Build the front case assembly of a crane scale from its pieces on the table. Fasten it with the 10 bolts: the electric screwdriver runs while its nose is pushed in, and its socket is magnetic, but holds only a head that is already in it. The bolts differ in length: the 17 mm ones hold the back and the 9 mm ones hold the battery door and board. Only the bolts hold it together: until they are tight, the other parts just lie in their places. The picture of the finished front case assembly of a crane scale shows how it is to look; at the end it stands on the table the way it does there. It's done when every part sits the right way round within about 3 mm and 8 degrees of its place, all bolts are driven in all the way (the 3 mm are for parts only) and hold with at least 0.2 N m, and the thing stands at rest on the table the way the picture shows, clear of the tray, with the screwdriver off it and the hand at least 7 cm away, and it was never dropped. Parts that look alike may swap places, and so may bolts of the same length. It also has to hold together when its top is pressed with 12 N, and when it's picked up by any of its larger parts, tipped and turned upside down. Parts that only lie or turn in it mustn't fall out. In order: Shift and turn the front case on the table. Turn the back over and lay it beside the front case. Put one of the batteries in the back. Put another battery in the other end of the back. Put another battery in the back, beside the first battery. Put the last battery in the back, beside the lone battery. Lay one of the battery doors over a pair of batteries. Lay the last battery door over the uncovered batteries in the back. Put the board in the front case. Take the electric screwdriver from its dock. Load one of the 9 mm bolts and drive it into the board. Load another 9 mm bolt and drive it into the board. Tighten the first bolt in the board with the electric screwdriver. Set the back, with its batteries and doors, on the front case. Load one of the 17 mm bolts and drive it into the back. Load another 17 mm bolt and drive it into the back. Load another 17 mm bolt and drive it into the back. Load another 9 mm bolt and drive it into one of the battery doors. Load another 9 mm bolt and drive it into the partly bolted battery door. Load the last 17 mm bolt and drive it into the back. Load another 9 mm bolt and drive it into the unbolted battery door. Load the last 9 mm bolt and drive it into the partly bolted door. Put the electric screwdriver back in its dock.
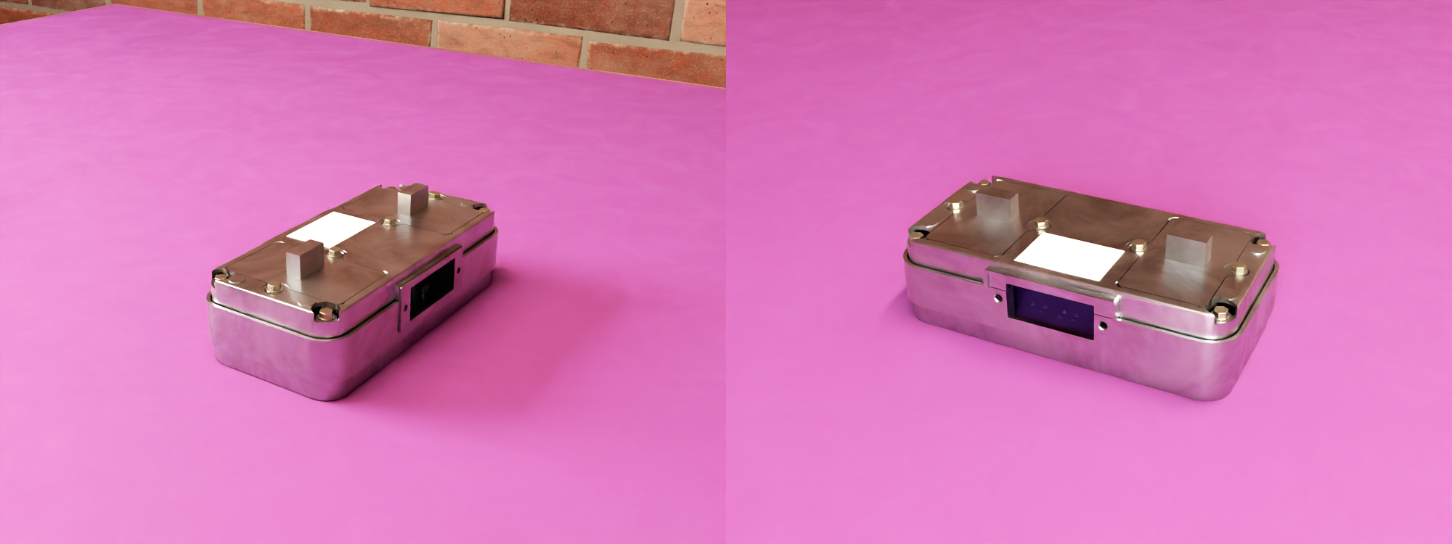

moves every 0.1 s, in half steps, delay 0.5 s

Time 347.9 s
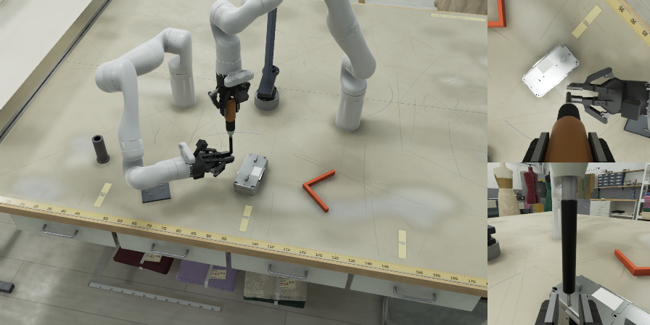C546 R482806549587519546547500412011e400728558 L485755550500600499413499450036e551667594

R487500505500504510500 L510496506
R484500503501508522500 L517496511
R490502502500512539500 L531498520
R519502492500516549500 L541504536
R547500480500522555500 L548514553
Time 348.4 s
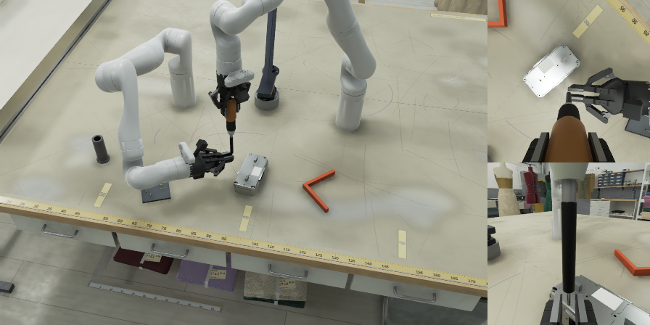C546 R482806549587519546547500412012e400728558 L486756551500600500413500450036e551667594

R565500471500524555500 L547526557
R569498469499524551500 L541532548
R563504472497522544500 L527532531
R560506477496520538500 L514530515
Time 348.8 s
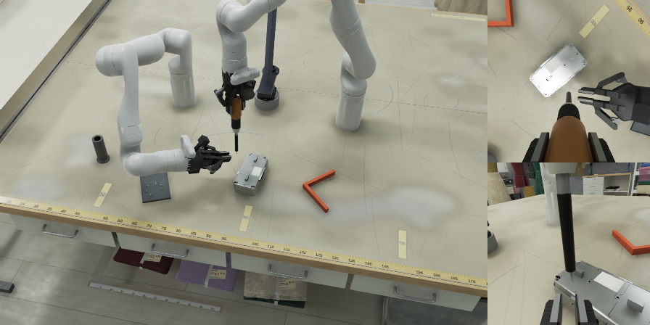C546 R481806550584537540539510409012e402717562 L491756554500600499413499450036e555665596

R546518484498516527500 L502524502
R533526491 L500520500
R518532496499502504500 L500512500
R512526499 L500504500
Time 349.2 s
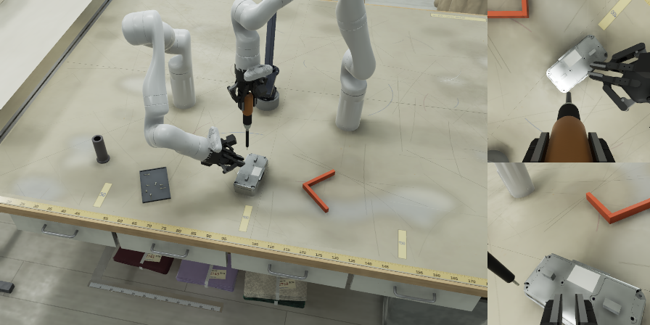C546 R494807544570566527517521404012e424695570 L500762565499600499413499451036e565660603

R508514498
hold
hold
hold
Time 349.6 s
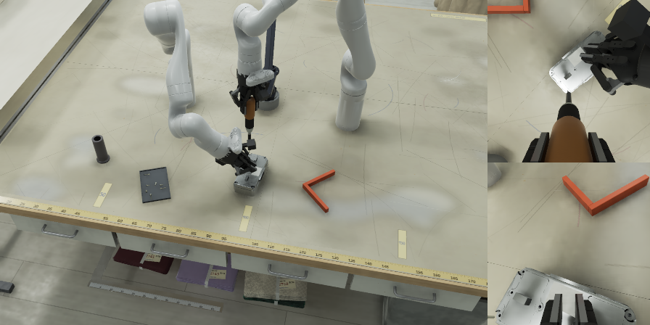C546 R503811541561577520505522402012e439689574 L501767566500600500413500451036e565660603

hold
hold
hold
hold
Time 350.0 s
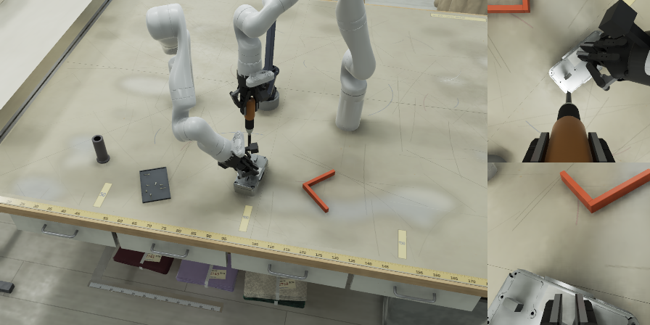C546 R504814541560577520505521402012e440691572 L501768566500600499413500450036e565660603

hold
hold
hold
hold
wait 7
